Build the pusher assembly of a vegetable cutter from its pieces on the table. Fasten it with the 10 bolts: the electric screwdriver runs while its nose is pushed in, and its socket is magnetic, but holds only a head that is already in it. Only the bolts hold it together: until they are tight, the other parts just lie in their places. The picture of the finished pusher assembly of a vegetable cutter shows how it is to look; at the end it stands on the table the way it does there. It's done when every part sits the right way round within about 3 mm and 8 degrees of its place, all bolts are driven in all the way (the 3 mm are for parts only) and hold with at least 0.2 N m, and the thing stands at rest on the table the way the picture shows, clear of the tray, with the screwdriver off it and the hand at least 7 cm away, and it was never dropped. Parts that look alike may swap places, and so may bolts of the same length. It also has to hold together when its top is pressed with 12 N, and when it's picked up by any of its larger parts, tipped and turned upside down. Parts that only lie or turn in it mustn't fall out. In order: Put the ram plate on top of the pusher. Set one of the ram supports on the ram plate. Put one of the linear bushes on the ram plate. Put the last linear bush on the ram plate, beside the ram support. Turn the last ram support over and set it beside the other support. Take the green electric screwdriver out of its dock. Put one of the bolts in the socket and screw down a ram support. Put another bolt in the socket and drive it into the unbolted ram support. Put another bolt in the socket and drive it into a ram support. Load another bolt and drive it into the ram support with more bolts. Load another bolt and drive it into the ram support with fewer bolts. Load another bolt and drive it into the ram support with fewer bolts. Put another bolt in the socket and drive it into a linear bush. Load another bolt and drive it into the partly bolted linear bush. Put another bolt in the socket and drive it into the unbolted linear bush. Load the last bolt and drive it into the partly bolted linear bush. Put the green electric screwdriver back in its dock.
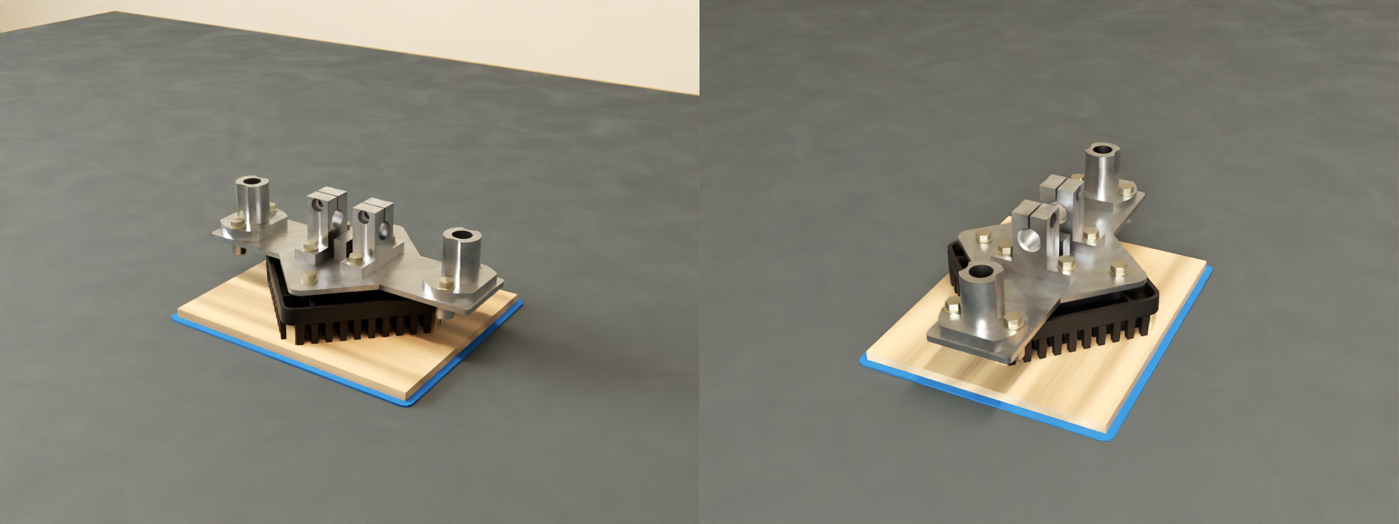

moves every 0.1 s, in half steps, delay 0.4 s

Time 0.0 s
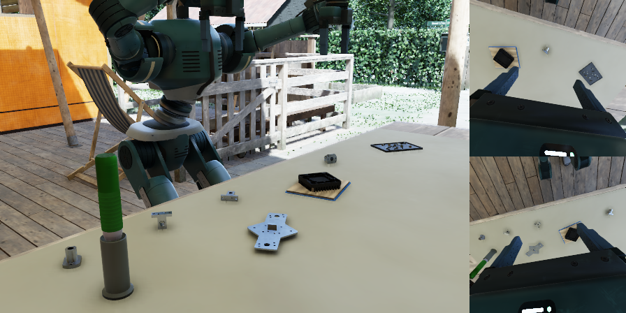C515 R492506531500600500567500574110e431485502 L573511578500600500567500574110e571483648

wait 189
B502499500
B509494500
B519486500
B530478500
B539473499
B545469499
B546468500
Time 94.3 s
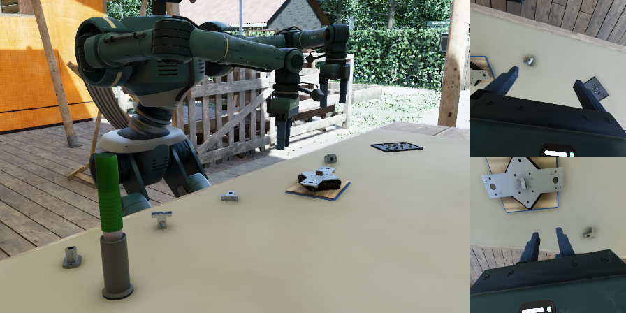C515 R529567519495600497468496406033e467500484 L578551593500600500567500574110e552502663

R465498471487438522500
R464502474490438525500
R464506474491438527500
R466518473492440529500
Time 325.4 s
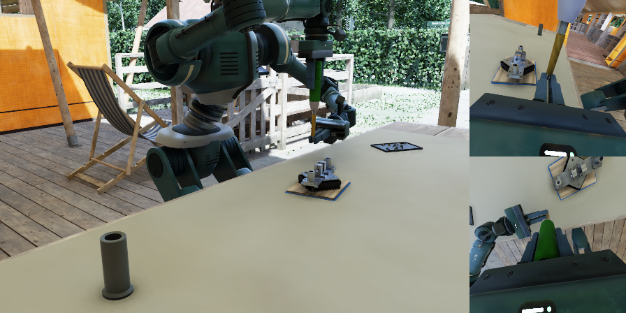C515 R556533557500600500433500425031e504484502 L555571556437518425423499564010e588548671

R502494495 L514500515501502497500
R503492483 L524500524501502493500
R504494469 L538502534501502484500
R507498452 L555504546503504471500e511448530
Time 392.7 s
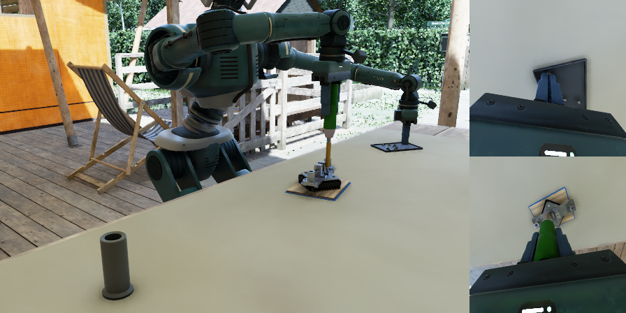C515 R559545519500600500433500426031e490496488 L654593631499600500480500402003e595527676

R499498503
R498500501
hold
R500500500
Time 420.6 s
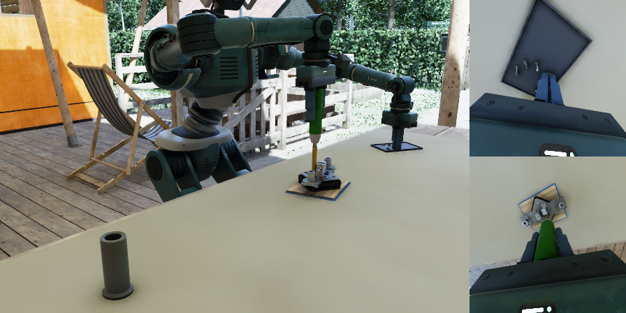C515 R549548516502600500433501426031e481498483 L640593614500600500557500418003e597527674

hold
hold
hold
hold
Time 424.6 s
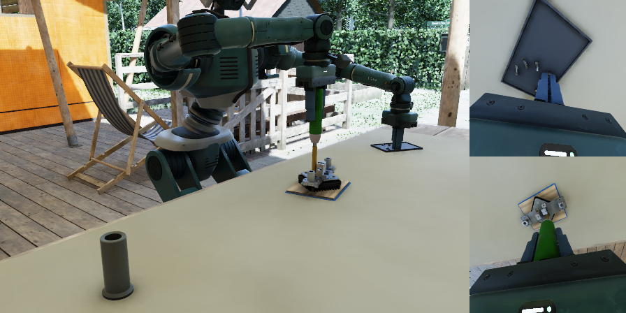C515 R549548516502600500433501426031e481498483 L640593614500600500557500418003e597527674

hold
R497512499
hold
hold
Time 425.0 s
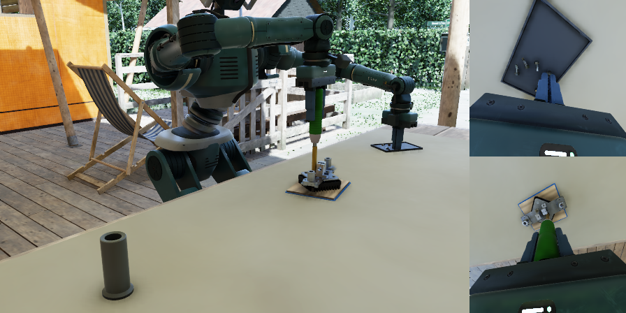C515 R549548516502600500433501426031e481498483 L640593614500600500557500418003e597527674

hold
hold
R497514499
hold
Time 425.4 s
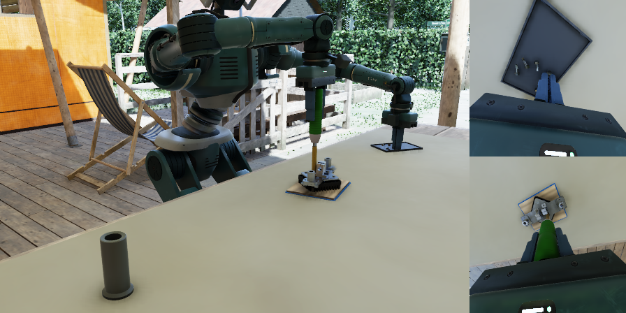C515 R549548516502600500433501426031e481498483 L640593614500600500557500418003e597527674

hold
R497512499
hold
hold
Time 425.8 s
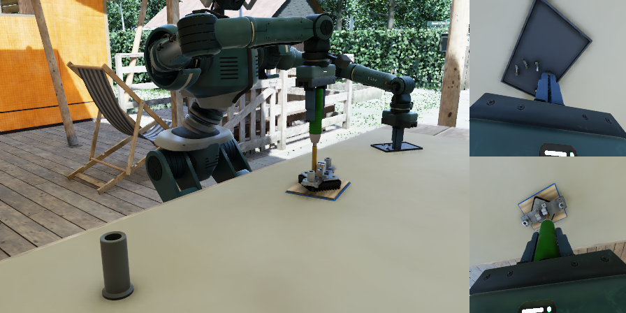C515 R549548516502600499433501426031e481498483 L640593614500600500557500418003e597527674

hold
hold
hold
R497514499
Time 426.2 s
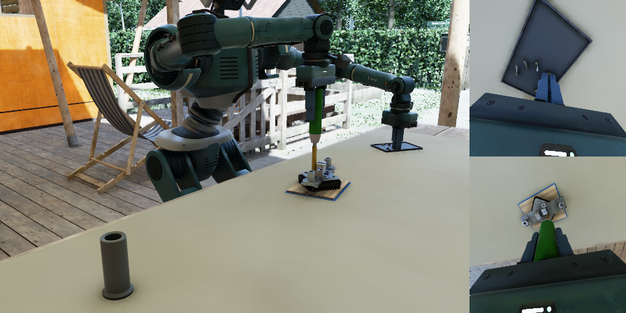C515 R549548516502600499433501426031e481498483 L640593614500600500557500418003e597527674

hold
hold
R499512498
hold
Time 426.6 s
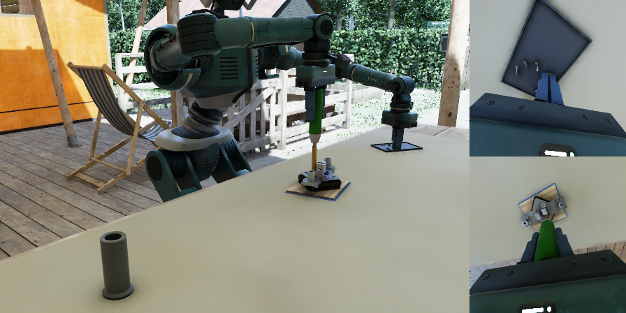C515 R549548516502600500433501426031e481498483 L640593614500600500557500418003e597527674

R497512499
R497514499
hold
R497512499
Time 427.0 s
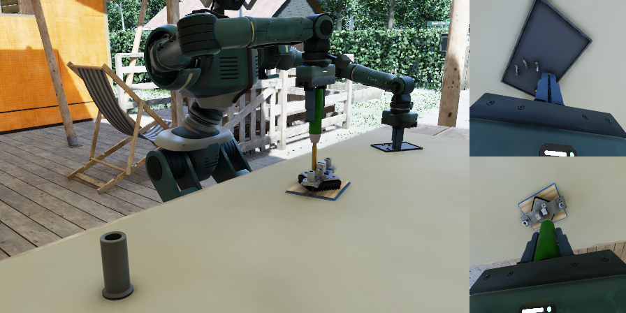C515 R549548516502600500433501426031e481498483 L640593614500600500557500418003e597527674

hold
hold
R497514499
hold
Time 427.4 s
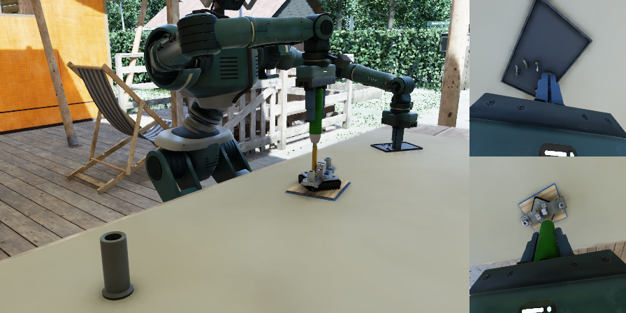C515 R549548516502600499433501426031e481498483 L640593614500600500557500418003e597527674

hold
R497512499
hold
hold
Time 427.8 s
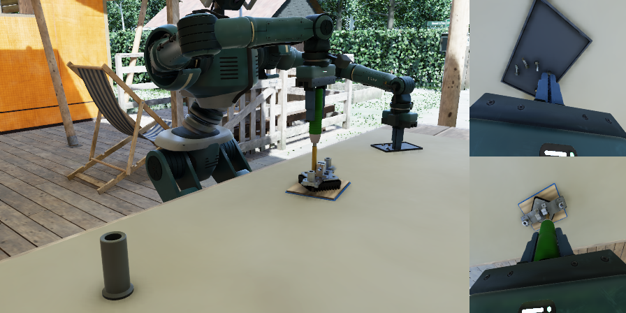C515 R549548516502600499433501426031e481498483 L640593614500600500557500418003e597527674

hold
R497514499
hold
hold
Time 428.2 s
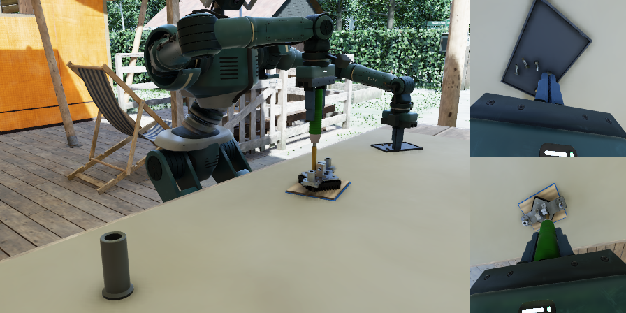C515 R549548516502600499433501426031e481498483 L640593614500600500557500418003e597527674

hold
R499512498
hold
hold
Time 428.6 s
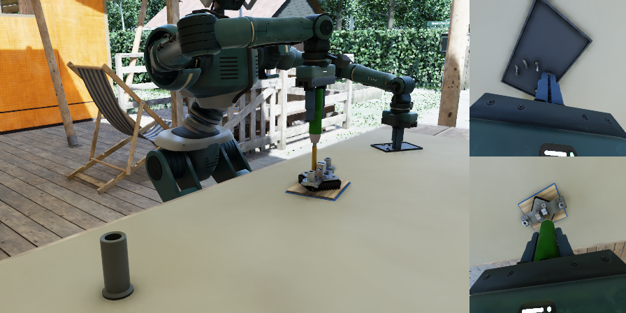C515 R549548516502600499433501426031e481498483 L640593614500600500557500418003e597527674

hold
hold
hold
hold
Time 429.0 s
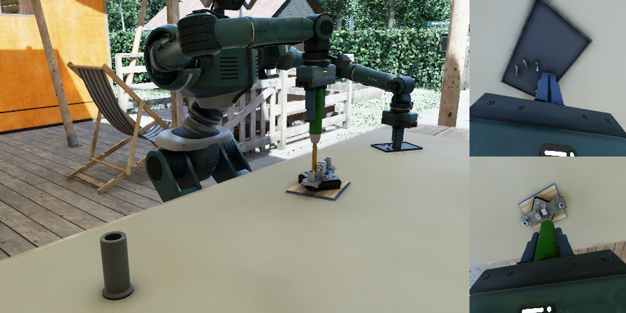C515 R549548516502600500433501426031e481498483 L640593614500600500557500418003e597527674

Re513584495
R497514499
hold
R497512499
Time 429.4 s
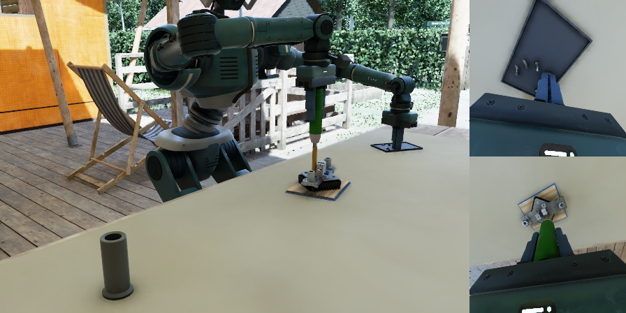C515 R549548516502600500433501426031e481498483 L640593614500600500557500418003e597527674

hold
hold
hold
R497514499
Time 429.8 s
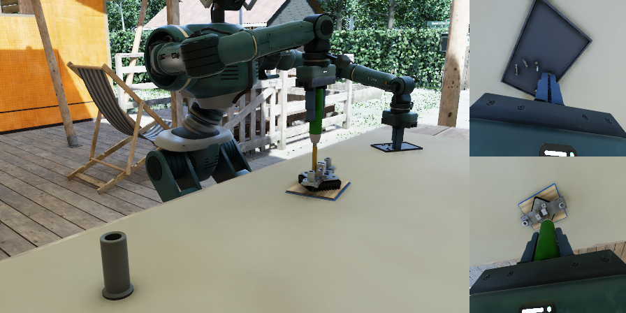C515 R549548516502600500433501426031e482508483 L640593614500600500557500418003e597527674

hold
hold
R497512499
hold
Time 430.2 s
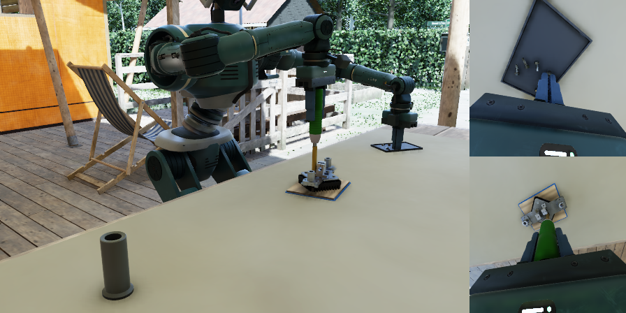C515 R549548516502600500433501426031e482508483 L640593614500600500557500418003e597527674

hold
R497514499
hold
hold
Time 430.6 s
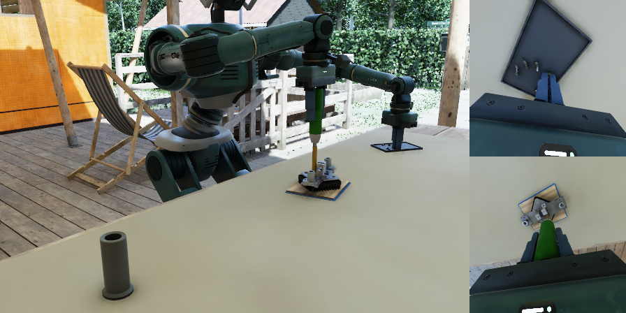C515 R549548516502600500433501426031e482508483 L640593614500600500557500418003e597527674

R497512499
hold
hold
R497514499
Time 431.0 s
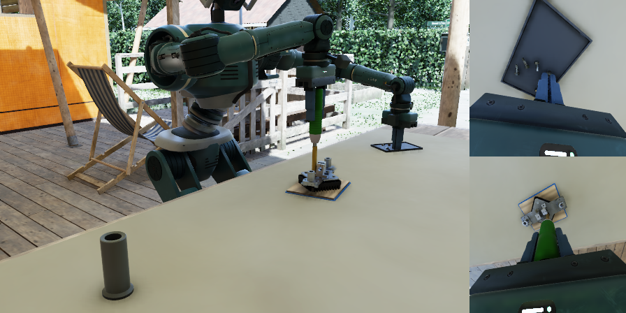C515 R549548516502600500433501426031e482508483 L640593614500600500557500418003e597527674

hold
hold
R497512499
hold
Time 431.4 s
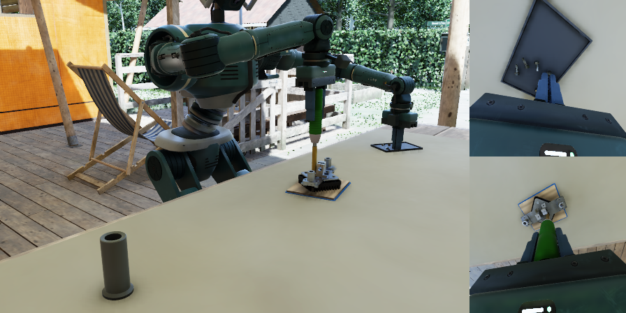C515 R549548516502600500433501426031e482508483 L640593614500600500557500418003e597527674

hold
R497514499
hold
hold
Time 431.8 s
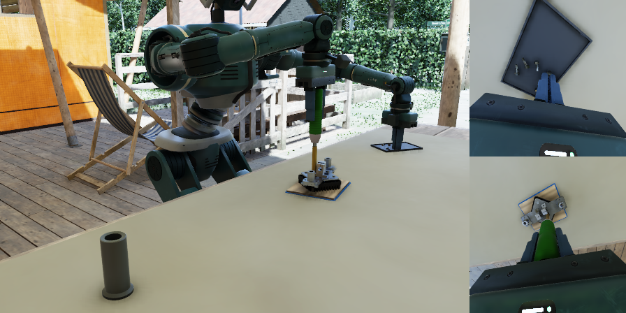C515 R549548516502600500433501426031e482508483 L640593614500600500557500418003e597527674

R497512499
hold
hold
R497514499
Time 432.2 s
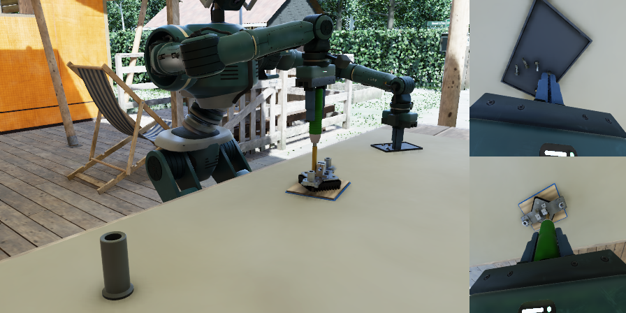C515 R549548516502600499433501426031e482508483 L640593614500600500557500418003e597527674

hold
hold
R497512499
hold
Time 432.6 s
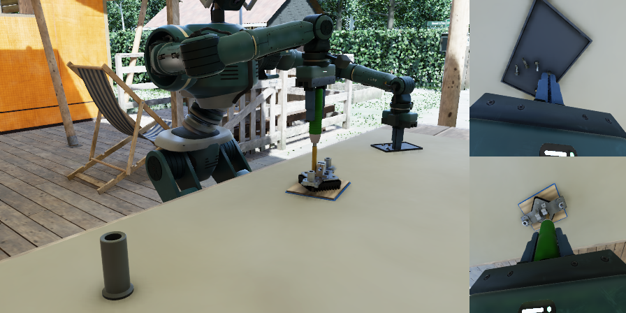C515 R549548516502600500433501426031e482508483 L640593614500600500557500418003e597527674

hold
R497514499
hold
hold
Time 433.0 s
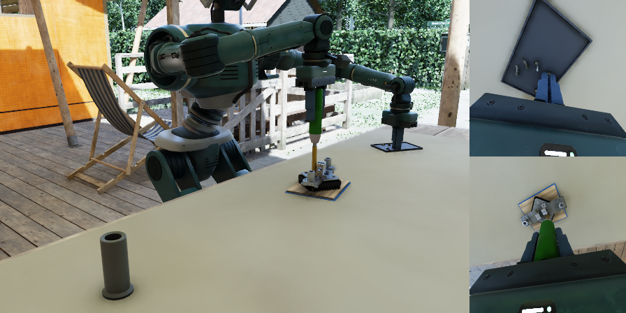C515 R549548516502600500433501426031e482508483 L640593614500600500557500418003e597527674

R497512499
hold
hold
R497514499
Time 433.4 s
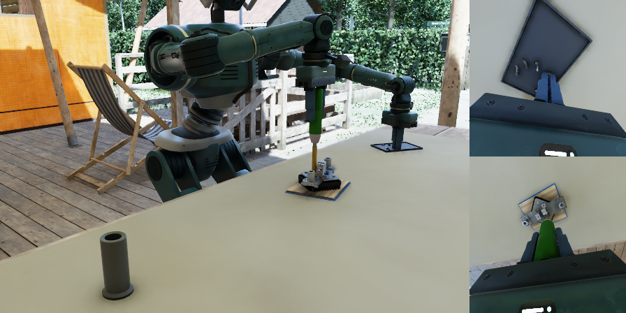C515 R549548516502600499433501426031e482508483 L640593614500600500557500418003e597527674

hold
hold
hold
hold
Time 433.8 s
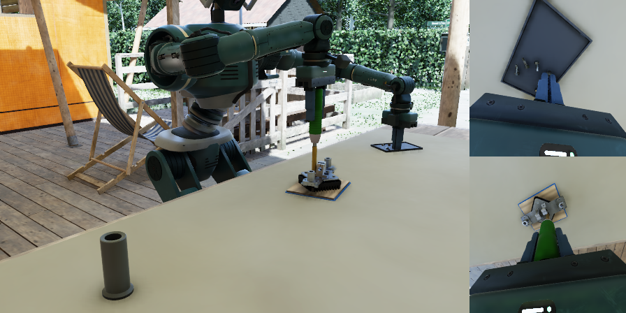C515 R549548516502600500433501426031e482508483 L640593614500600500557500418003e597527674

hold
hold
hold
R497512499
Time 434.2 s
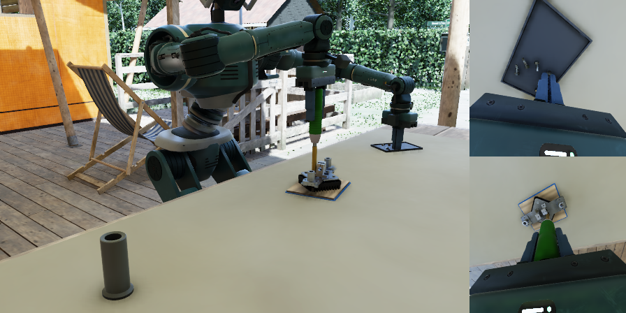C515 R549548516502600499433501426031e482508483 L640593614500600500557500418003e597527674

hold
hold
R497514499
hold
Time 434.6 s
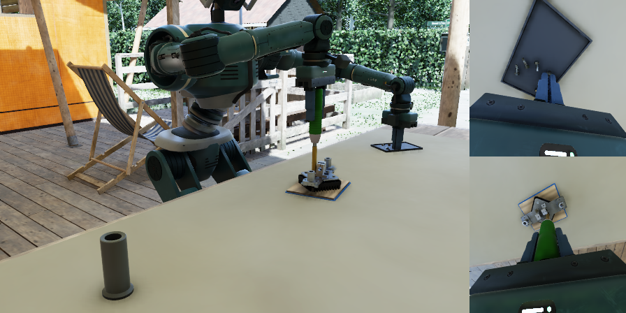C515 R549548516502600500433501426031e482508483 L640593614500600500557500418003e597527674

hold
R497512499
hold
hold
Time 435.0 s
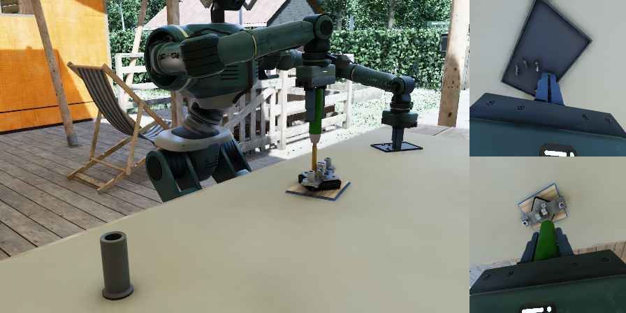C515 R549548516502600500433501426031e482508483 L640593614500600500557500418003e597527674

R497514499
hold
hold
R497512499
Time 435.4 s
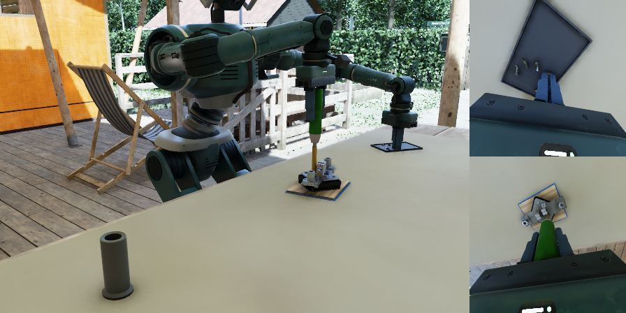C515 R549548516502600500433501426031e482508483 L640593614500600500557500418003e597527674

hold
hold
R497514499
hold
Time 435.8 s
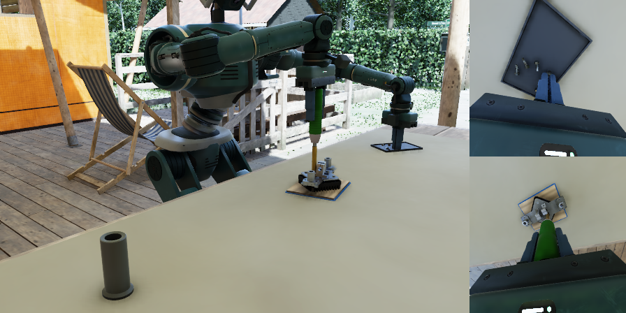C515 R549548516502600500433501426031e482508483 L640593614500600500557500418003e597527674

hold
hold
R497512499
hold
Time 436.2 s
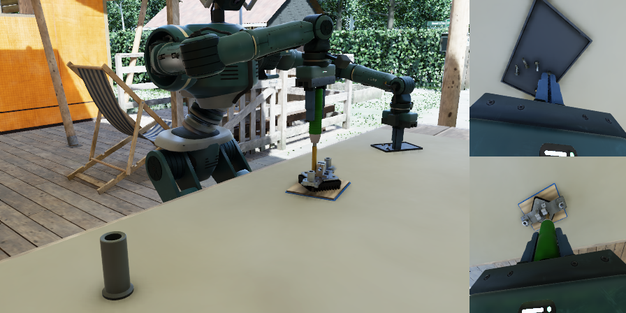C515 R549548516502600500433501426031e482508483 L640593614500600500557500418003e597527674

hold
R497514499
hold
hold
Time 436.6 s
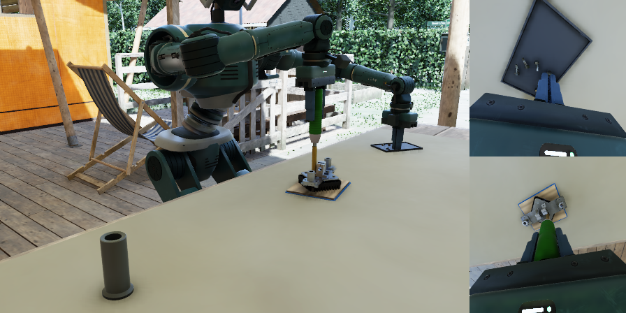C515 R549548516502600500433501426031e482508483 L640593614500600500557500418003e597527674

hold
R497512499
hold
hold
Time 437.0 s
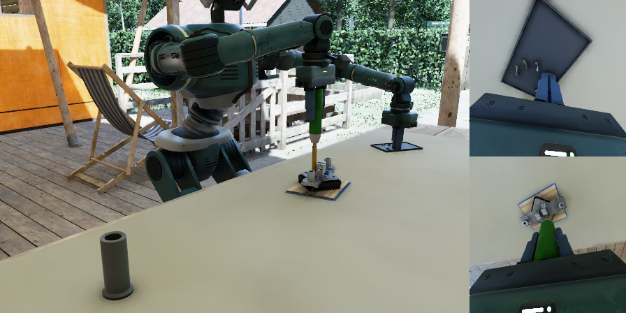C515 R549548516502600500433501426031e482508483 L640593614500600500557500418003e597527674

R497514499
hold
hold
hold
